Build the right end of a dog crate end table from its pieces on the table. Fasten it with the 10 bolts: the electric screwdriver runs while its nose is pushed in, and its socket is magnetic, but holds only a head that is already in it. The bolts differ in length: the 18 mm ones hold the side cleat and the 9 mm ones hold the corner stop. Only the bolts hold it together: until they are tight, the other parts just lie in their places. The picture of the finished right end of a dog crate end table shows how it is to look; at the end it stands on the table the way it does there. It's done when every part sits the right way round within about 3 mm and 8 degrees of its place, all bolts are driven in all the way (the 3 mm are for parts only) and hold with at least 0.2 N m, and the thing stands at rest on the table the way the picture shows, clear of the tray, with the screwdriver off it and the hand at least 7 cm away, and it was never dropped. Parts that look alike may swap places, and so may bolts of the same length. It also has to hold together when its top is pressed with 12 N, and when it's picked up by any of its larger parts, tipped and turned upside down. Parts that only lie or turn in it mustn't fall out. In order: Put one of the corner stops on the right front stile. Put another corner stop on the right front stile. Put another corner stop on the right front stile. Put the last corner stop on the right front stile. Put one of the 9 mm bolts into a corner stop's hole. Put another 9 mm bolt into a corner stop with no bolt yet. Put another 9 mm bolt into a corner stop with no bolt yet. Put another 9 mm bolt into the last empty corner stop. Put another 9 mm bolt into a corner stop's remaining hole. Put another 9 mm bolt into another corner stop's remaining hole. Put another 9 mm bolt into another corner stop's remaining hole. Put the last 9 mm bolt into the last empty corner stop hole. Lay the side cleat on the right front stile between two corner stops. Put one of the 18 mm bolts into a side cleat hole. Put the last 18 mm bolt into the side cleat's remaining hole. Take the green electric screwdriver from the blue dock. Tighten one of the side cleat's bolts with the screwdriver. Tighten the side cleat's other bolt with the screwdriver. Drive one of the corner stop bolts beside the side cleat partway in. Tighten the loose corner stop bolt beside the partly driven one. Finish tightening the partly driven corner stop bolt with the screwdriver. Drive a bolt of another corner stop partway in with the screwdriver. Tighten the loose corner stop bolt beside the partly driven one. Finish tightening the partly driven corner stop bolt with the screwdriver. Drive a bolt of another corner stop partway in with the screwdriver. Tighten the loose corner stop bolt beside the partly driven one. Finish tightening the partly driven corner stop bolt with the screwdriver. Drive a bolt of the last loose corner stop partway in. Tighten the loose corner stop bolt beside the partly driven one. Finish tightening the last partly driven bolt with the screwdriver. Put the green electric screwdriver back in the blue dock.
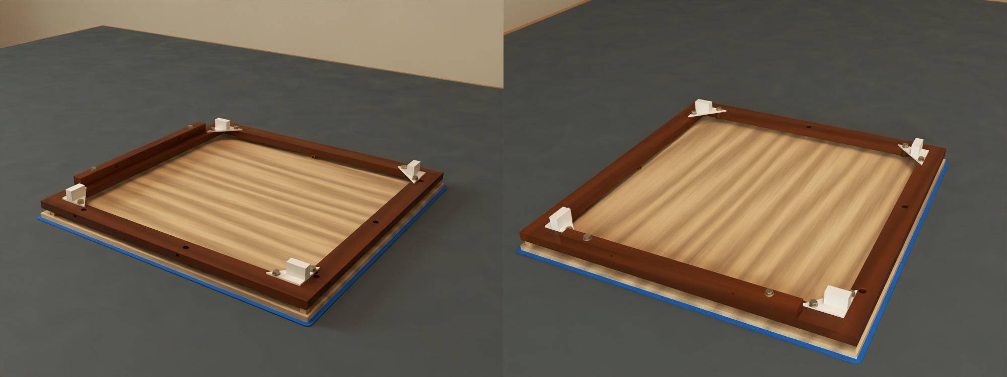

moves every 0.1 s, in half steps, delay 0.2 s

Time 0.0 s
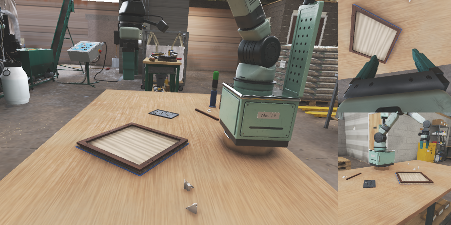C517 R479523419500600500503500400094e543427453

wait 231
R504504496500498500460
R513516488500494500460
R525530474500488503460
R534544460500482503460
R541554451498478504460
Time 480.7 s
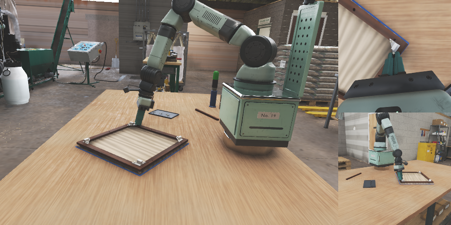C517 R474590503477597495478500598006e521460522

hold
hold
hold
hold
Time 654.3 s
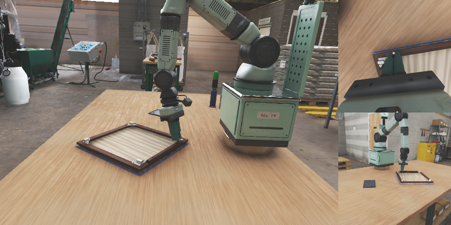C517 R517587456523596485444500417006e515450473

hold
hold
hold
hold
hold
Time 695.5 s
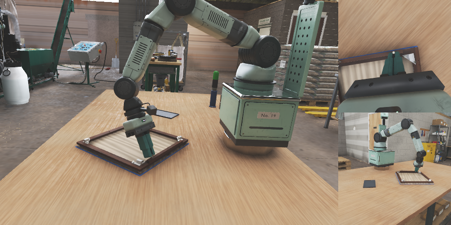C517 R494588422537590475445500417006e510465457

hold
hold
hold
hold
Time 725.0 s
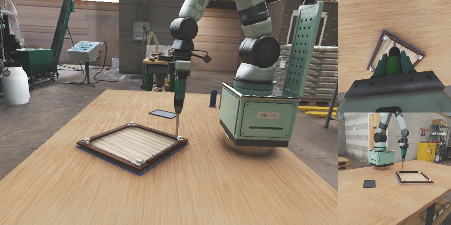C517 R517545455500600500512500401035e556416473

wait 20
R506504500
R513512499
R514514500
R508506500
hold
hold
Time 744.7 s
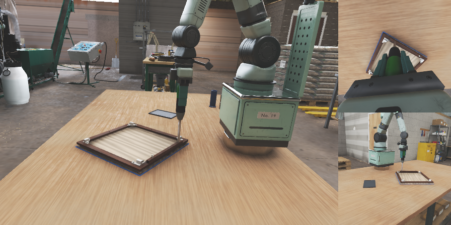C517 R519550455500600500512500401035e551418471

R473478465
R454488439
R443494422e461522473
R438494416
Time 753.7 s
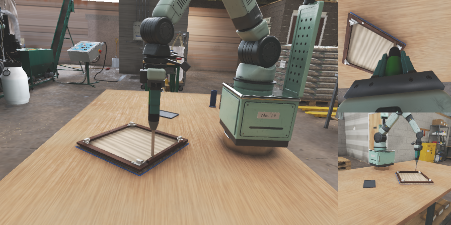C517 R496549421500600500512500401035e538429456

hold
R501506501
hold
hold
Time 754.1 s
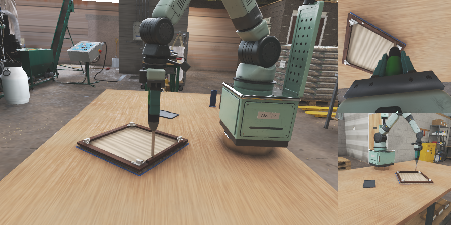C517 R496549421500600500512500401035e538430456

hold
R501506501
hold
hold
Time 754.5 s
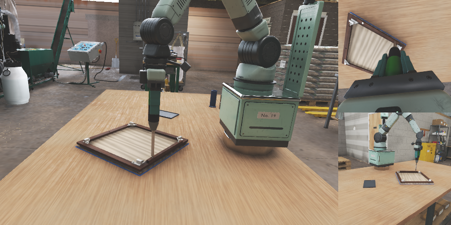C517 R496549421500600500512500401035e538430456

hold
hold
R501506499
hold
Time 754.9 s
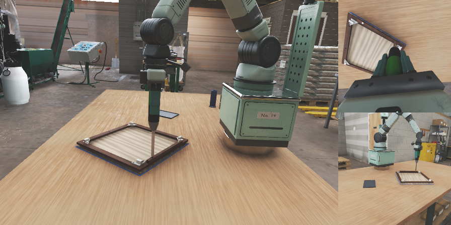C517 R496549421500600500512500401035e538430456

R501506501
hold
R501508501
hold
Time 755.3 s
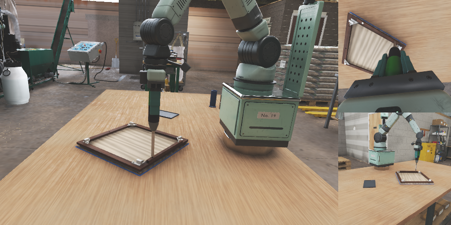C517 R496549421500600500512500401035e538430456

hold
hold
hold
R500506500
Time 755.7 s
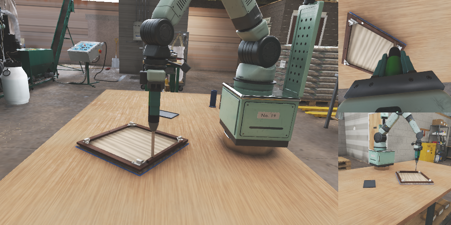C517 R496550421500600500512500401035e538430456

hold
hold
R501506501
hold
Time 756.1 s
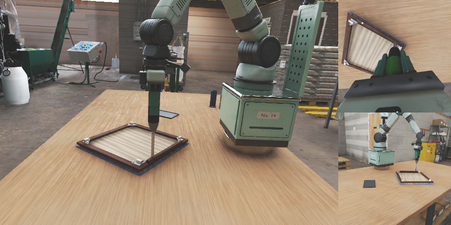C517 R496550421500600500512500401035e538430456

hold
R500506500
R500508500
hold
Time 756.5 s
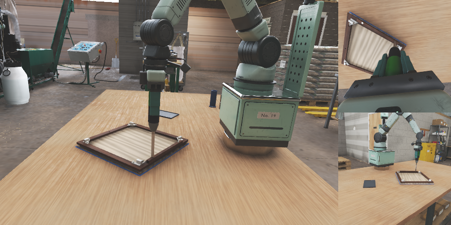C517 R496550421500600500512500401035e538430456

hold
hold
hold
hold
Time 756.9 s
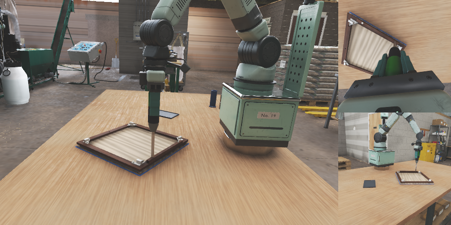C517 R496550421501600500512500401035e538430455

hold
hold
hold
hold
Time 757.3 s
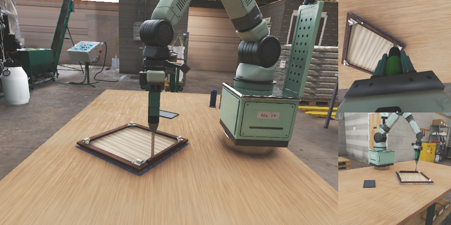C517 R496550421501600500512500401035e538430455

hold
hold
hold
hold
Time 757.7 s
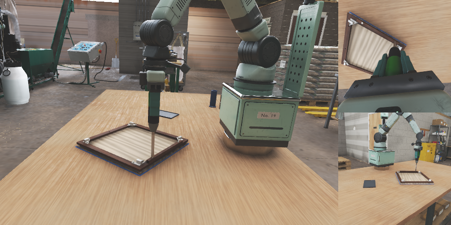C517 R496550421501600500512500401035e538430455

hold
hold
hold
hold
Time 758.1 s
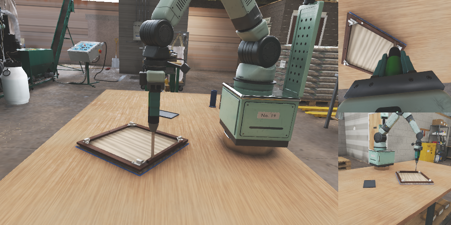C517 R496550421501600500512500401035e537430455

hold
hold
hold
hold
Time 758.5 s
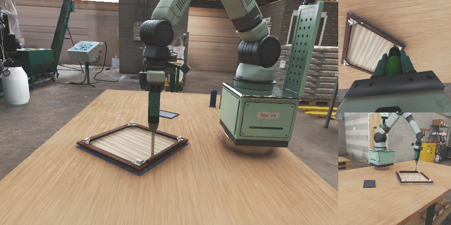C517 R496550421501600500512500401035e537430455

hold
hold
hold
hold
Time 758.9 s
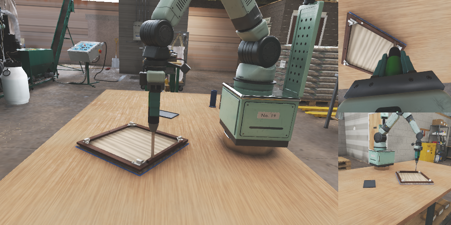C517 R496550421500600500512500401035e537430455

hold
hold
hold
hold
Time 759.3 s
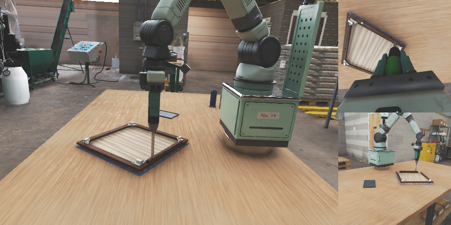C517 R496551421500600500512500401035e537430455

hold
hold
hold
hold
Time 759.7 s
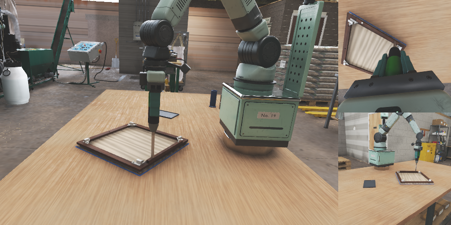C517 R496550421500600500512500401035e537430455

hold
hold
hold
hold
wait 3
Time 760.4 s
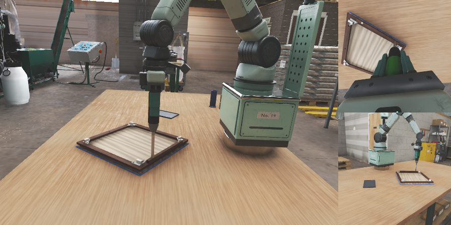C517 R496550421500600500512500401035e537430455

hold
hold
hold
hold
hold
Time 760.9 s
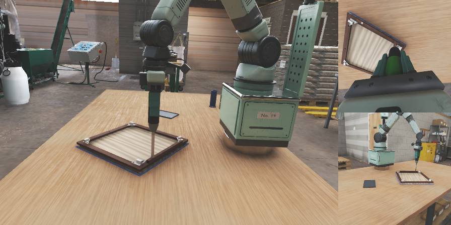C517 R496550421500600500512500401035e537430455

hold
hold
hold
hold
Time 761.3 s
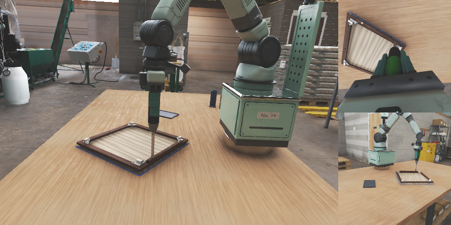C517 R496550421500600500512500401035e537430455

hold
hold
hold
hold
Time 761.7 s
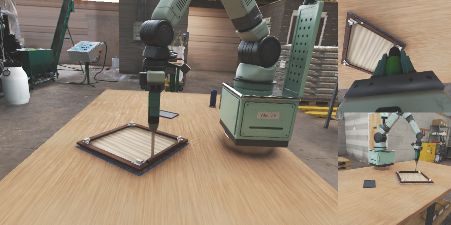C517 R496550421500600500512500401035e537430455

hold
hold
hold
hold
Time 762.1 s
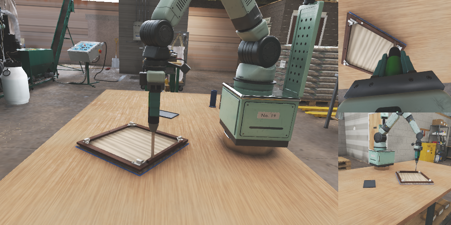C517 R496550421500600500512500401035e537430455

hold
hold
hold
hold
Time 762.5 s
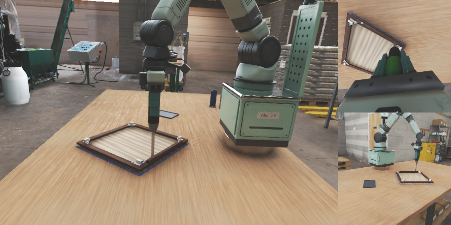C517 R496550421500600500512500401035e537430455

hold
hold
hold
hold
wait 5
